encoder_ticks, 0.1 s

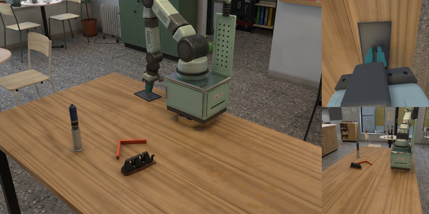R joints 98 51 0 135 -8 -20 -3, -40 -389 38, 1 -24 -97, -100 -5 0, 13. Camera 1294 985 883, -65 -62 -45, -69 73 -1
3167,2628,2050,3585,1956,1822,2012,13

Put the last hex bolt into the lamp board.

3172,2667,2035,3642,1931,1618,2013,13
